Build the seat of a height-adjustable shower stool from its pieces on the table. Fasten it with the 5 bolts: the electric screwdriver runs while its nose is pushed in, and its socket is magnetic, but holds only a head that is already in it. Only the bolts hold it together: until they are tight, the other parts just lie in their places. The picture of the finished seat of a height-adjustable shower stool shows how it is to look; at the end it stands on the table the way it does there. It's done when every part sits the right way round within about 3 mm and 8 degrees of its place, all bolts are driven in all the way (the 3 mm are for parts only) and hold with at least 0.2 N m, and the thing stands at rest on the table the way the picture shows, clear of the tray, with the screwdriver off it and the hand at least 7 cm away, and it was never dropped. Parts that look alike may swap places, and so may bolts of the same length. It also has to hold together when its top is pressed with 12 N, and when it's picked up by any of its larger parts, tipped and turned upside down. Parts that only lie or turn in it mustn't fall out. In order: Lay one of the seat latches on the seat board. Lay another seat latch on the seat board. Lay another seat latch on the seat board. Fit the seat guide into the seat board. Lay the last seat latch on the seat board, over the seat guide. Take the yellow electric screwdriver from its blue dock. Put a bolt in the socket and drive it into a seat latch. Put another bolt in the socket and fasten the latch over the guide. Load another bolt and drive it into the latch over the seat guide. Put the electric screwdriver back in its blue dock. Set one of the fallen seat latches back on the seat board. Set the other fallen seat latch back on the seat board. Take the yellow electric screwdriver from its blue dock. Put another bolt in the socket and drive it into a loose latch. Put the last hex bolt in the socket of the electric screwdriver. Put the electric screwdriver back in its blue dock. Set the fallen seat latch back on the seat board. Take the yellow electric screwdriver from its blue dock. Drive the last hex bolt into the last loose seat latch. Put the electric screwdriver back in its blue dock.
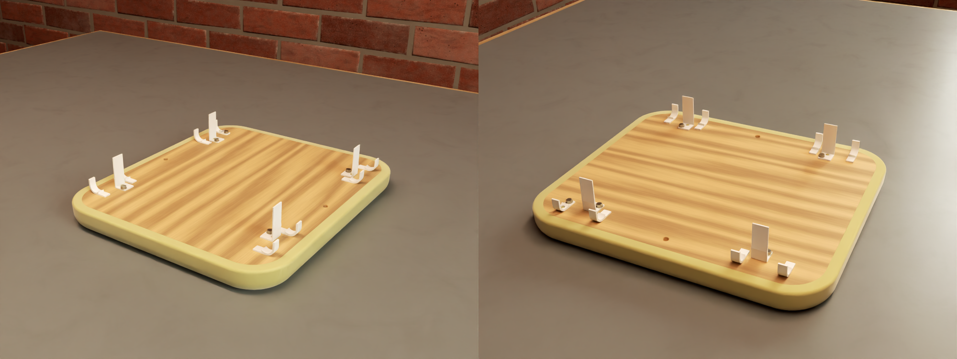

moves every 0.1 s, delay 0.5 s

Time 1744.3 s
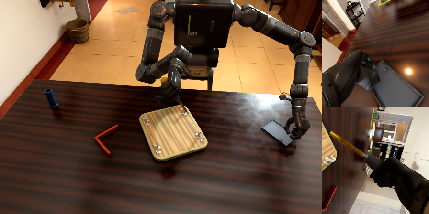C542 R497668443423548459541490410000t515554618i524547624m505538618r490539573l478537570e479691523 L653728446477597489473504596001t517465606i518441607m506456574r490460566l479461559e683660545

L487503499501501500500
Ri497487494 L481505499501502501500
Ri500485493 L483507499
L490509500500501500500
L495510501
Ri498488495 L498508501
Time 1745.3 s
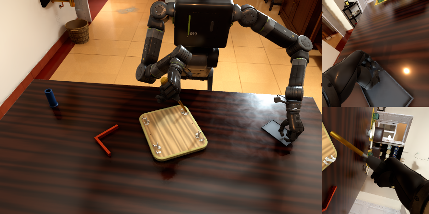C542 R497668443423548459541490410000t513554618i521547624m505537618r490539573l478537570e479691523 L647732445476597491475503597001t517465606i518441607m506456574r490460566l479461559e680665543

Rt503510496i498486494
Ri495488494
Rt501510495i495489495 Lt500499500
Ri499485494
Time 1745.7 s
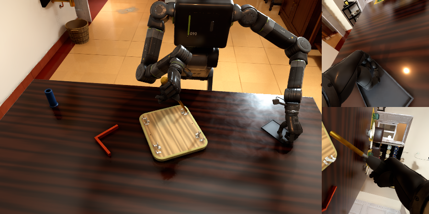C542 R497668443423548459541490410000t515554618i524548625m505538618r490539573l478537570e479691523 L647735445476597491475503597001t518465606i518441607m506456574r490460566l479461559e679666543

hold
Ri497487494 L499500500
hold
Ri499486494 Lt499501501
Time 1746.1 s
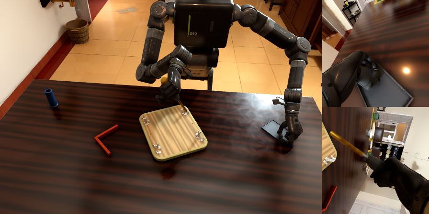C542 R497668443423548459541490410000t513553619i520549625m505537618r490539573l478537570e479691523 L647735445476597491475503597001t518465606i518441607m506456574r490460566l479461559e679666543

Ri500486494 L499500501
Rt504512495
Ri498488495
Rt501511495i496491496
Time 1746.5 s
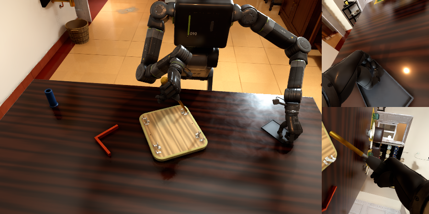C542 R498668443423548459541490410000t513553618i520549625m505537618r490539573l478537570e479691523 L647735445476597491475503597001t518464606i518441607m506456574r490460566l479461559e679666543

Ri495492496
Ri495491496
Ri495489495
Lt499502502
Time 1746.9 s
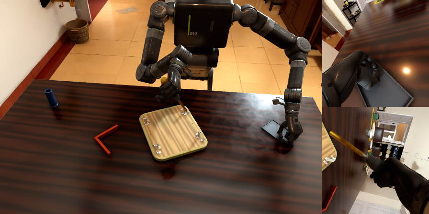C542 R497668443423548459541490410000t515553619i524546624m505537618r490539573l478537570e479691523 L647735445476597491475503597000t518464606i518441607m506456574r490460566l479461559e679666543

Ri497488494
Ri498486494 L499501501
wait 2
Rt502512494i497489495
Ri497490495
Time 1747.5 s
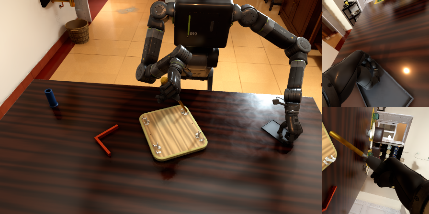C542 R497668443423548459541490410000t513553619i521549625m505537618r490539573l478537570e479691523 L647735445476597491475503597000t518464606i518441607m506456574r490460566l479461559e679666543

Lt500503501
Ri496491496 Le496508503
Ri496494498
Ri495493497
Ri495490496 Lt499502502
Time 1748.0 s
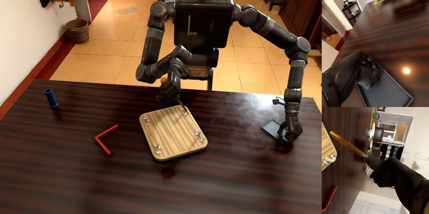C542 R497668443423548459541490410000t515553619i524547625m505537618r490539573l478537570e479691523 L647735445476597491475503597000t517464606i518441607m506456574r490460566l479461559e679666543

Ri495488495 L499502501
hold
Lt499502501
hold
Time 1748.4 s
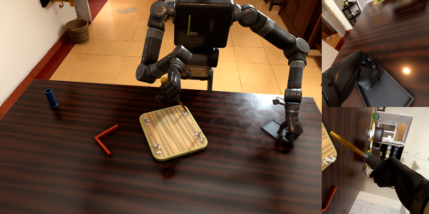C542 R498668443423548459541490410000t515554618i525548625m505538618r490539573l478537570e479691523 L647735445476597491475503597001t518465606i518441607m506456574r490460566l479461559e678668544

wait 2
Rt502511495
hold
Lt499501501e497506503
Lt499499501i500503500
Lt500496501i501504501
Li501505500
Li501505500
Lt500502500i500501499
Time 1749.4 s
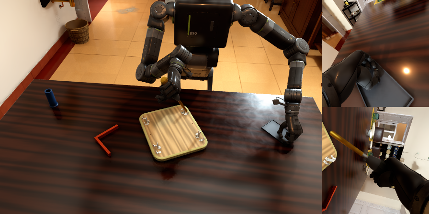C542 R497668443423548459541490410000t515553619i525548625m505538618r490539573l478537570e479691523 L647735445476597491475503597001t518465606i518441607m506456574r490460566l479461559e678668543

Lt500500499i500502498m500500498r500499498l500500499
Lm500500497r500500497l500500497
Lt500498500m500500497
Li500502500m500500497r500500497l500500497
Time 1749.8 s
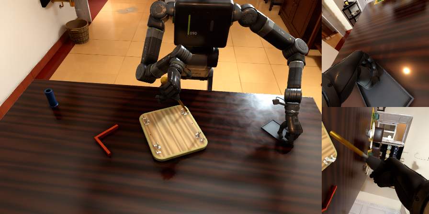C542 R497668443423548459541490410000t515553619i525548625m505538618r490539573l478537570e479691523 L647735445476597491475503597000t518462606i519444608m506456574r490460566l479461559e678669544

Lm500500497r500500497
Lm500500497l500499498
Lm500500497r500499498
Ll500499499
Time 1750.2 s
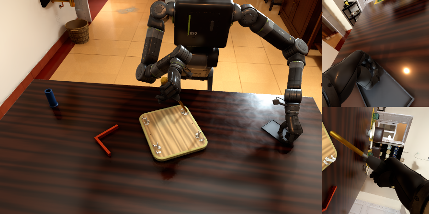C542 R498668443423548459541490410000t515553619i525548625m505538618r490539573l478537570e479691523 L647735445476597491475503597000t518463605i519446607m507456572r490460564l479461558e678669544

Rt503512494 L499498502t500498499i501503499m500500498r499499498l500499499
L499494502t500497499r499499498l500499499
L498491501
L498489500i500504498m500499499l500500499
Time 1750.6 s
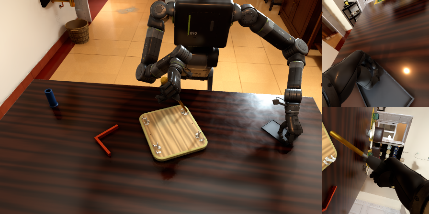C542 R497668443423548459541490410000t515553619i525548625m505538618r490539573l478537570e479691523 L647735445476597491475503597000t518463605i519446607m507456568r490460561l479460555e678669544

L499492500
L499495500t500496498
L499498501
Ri495488494 Lr500499499
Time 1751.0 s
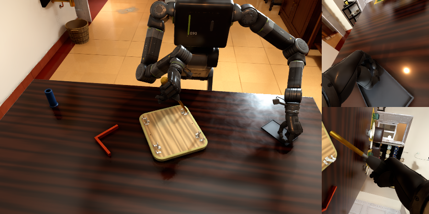C542 R498668443423548459541490410000t515553618i525548625m505538618r490539573l478537570e479691523 L647734445476597491475503597000t518463606i519446608m507456566r490458559l478459553e678669544

hold
Ri495489495
Ri496491496 L499499501500502500500
L499499502500507500500
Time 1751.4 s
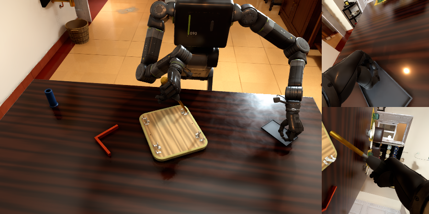C542 R497668443423548459541490410000t515553618i525548625m505538618r490539573l478537570e479691523 L647731445476597491475503597000t518463606i519446608m507455565r490458558l478459552e679668544

Ri495489495 L499499503500512500500t501496498
L499499504500515500500i500502499
L499499501500500500500t500498500
Rt506512494i499486494 L499498499
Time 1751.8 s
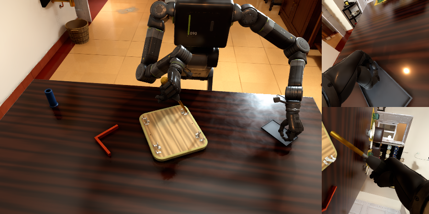C542 R497668443423548459541490410000t515554618i524547624m505538619r490539573l478537570e479691523 L647731445476597491475503597000t517463606i519447607m507455565r490457557l478459552e679668544

hold
Ri498487494 Li500503499
Rt503511494
Ri494489495
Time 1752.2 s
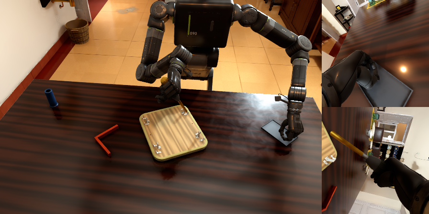C542 R497668443423548459541490410000t513554618i520548625m505537618r490539573l478537570e479691523 L646732446475597495490502599000t518460605i519448607m507455565r490457557l478459552e680664543

Lt501497499
L499498502500503500500
L499498503500510500500
L500498504500516500500t500497499
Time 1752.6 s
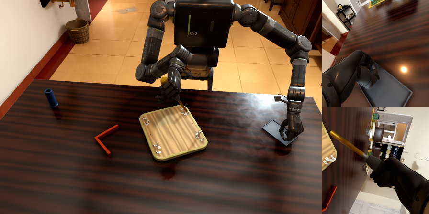C542 R497668443423548459541490410000t516554618i526547625m505538618r490539573l478537570e479691523 L646732446475597494484503599000t517460605i519449607m507455565r490457557l478459552e680665543

Rt503512495 L501497504499518500500
L501496504499518500500
L500498504500518500500i501503499
Rt503512494 L500498504500518500500
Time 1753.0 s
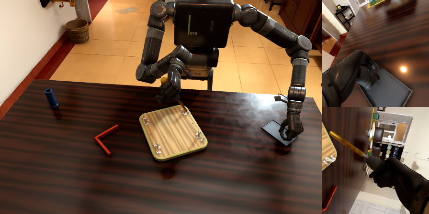C542 R497668443423548459541490410000t516553618i526547625m505538618r490539573l478537570e479691523 L646732446475597495488502599000t518460606i519449607m507455565r490457557l478459552e680665543

L499499505500518500500
Ri493489495 L498499505500518500500i500504498
Rt504512494 L498499505500519500500
L499499505500519500500
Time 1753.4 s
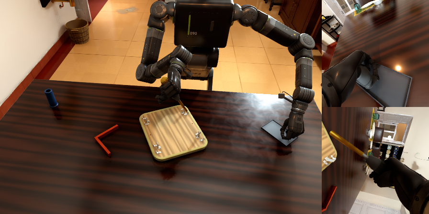C542 R498668443423548459541490410000t516553619i526547625m505538618r490539573l478537570e479691523 L647731448474597501513503599000t517460606i519449607m507455565r490457557l478459552e681661542

Ri497487494 L499499505500518500500t501496498
L498499505499518500500
L499499504499518500500
L499499504500518500500
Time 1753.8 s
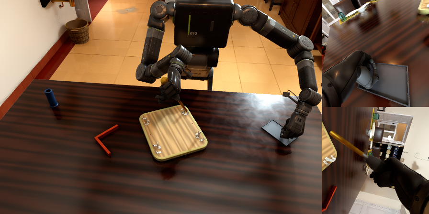C542 R498668443423548459541490410000t515553618i523548625m505538618r490539573l478537570e479691523 L647731449475596508539503592000t517460606i519449607m507455565r490457557l478459552e680663540

L499499505500518500500
L498499505500518500500
L499499505500518500500
L499499505501519499500
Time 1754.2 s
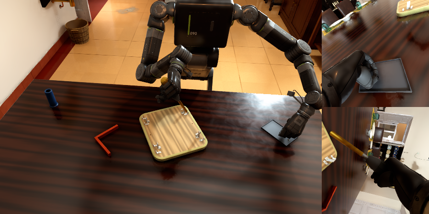C542 R497668443423548459541490410000t513553618i519548625m505537618r490539573l478537570e479691523 L647731451478597514562503578000t517460606i519449607m507455565r490457557l478459552e677667536

L499499506501518499500
L498499505500518500500
L498500506500518500500
Rt506512494 L499500505500517500500
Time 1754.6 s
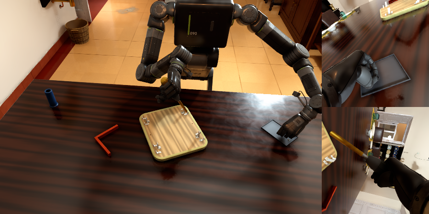C542 R497668443423548459541490410000t513553618i519548625m505537618r490539573l478537570e479691523 L647732453481596519580504559000t517460606i519449607m507455565r490457557l478459552e673669530

L499500504500514500500
L499501503500510500500
L499504502
L499505502
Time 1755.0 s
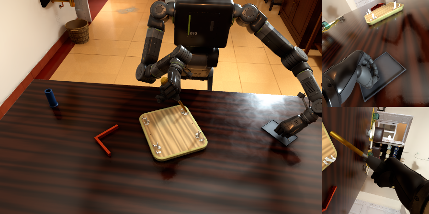C542 R497668443423548459541490410000t513553618i519548625m505537618r490539573l478537570e479691523 L646732454487596523593504536000t517460606i519449607m507455565r490457557l478459552e668669523

L499502501500500499500
hold
L499498501
Rt505512494
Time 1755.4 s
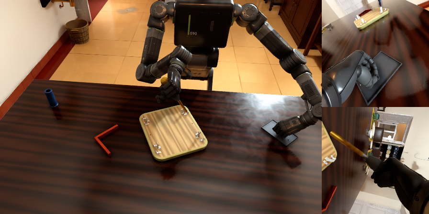C542 R497668443423548459541490410000t513553618i519548625m505537618r490539573l478537570e479691523 L647733455492596525598504519000t517460606i519449607m507455565r490457557l478459552e664669518

hold
Li501503498
Lt500499499i500500499m500500502r500500502l501500502
Lt500502500i499495500m500501504r500502504l500500502
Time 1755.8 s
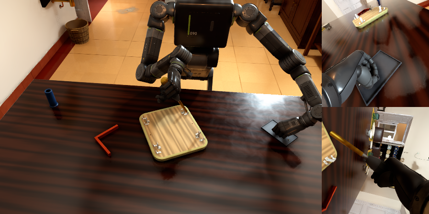C542 R498668443423548459541490410000t513553618i519548625m505537618r490539573l478537570e479691523 L646734456492596525598503518000t517460606i519449607m507455565r490457557l478459552e663670517

Lt500504500i499493500m500501505r500502507l500502505
Lt500504501i499494501l500501503
Ri500488495 Lr500501504
Lm499500502r500500502l500500502
Rt504512494
Ri500487494 Lm500500502
Lm500500502l501501501
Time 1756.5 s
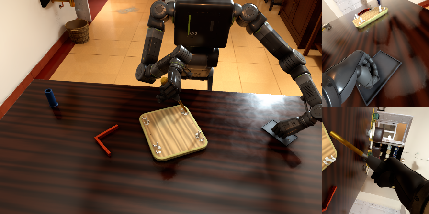C542 R497668443423548459541490410000t513553618i519548625m505537618r490539573l478537570e479691523 L646734456492596525598503518000t517462606i519445607m507456569r490459562l478460555e664670517

Ri498489495 L499497501m500500502
Ri496495498 L499493501m500500502
Ri497493497 L499489501
Ri498489495 L499485501
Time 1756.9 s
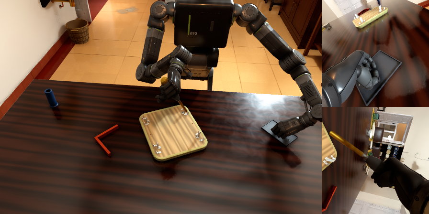C542 R497668443423548459541490410000t512553618i519548625m505537617r490539573l478537570e479691523 L646734456492596525598503518001t517465607i518441608m506456571r490460566l478460558e664670517

Ri497489495 L500484498
L501488489
L500494482
Ri497492496 L499497487
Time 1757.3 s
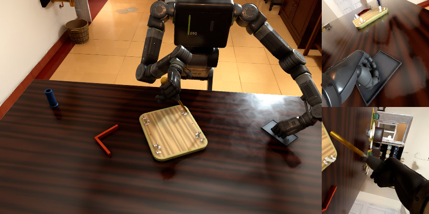C542 R497668443423548459541490410000t514554618i522548625m505537618r490539573l478537570e479691523 L646733456492596525598503518001t517465607i518441608m506457574r490460566l479461559e664670517

L499498495
Ri497492497
hold
Ri497491496
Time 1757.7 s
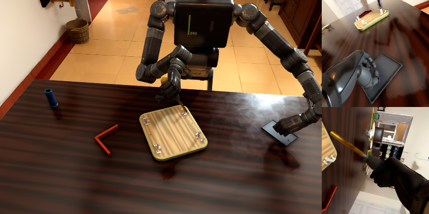C542 R498668443423548459541490410000t515554618i523547624m505538618r490539573l478537570e479691523 L647728454492596525598503518001t517465607i518441608m506457574r490460566l479461559e664668516

Ri496489495
hold
Ri496492497
Ri496493497
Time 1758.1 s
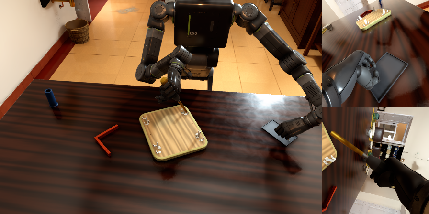C542 R497668443423548459541490410000t515554618i524547624m505538618r490539573l478537570e479691523 L647728450492596526598503518001t517465607i518441608m506457574r490460566l479461559e661667512

hold
Ri496490496
hold
hold
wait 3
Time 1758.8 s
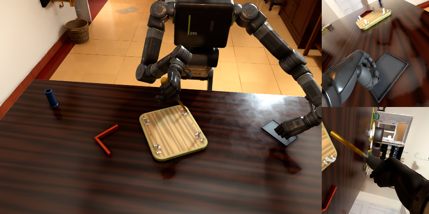C542 R497668443423548459541490410000t515554618i524547625m505538619r490539573l478537570e479691523 L647728450492596525598503518001t517465607i518441608m506457574r490460566l479461559e661667512

hold
hold
Ri494489495
hold
hold
Rt503511494i498488494
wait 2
Ri498490496
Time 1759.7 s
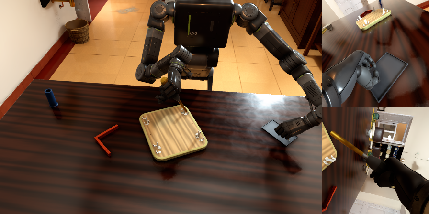C542 R497668443423548459541490410000t514554618i523548625m505538618r490539573l478537570e479691523 L647728450492596525598503518001t517465607i518441608m506457574r490460566l479461559e661667512

hold
Rt502510495i496491496
hold
hold
Rt502511495i496490496
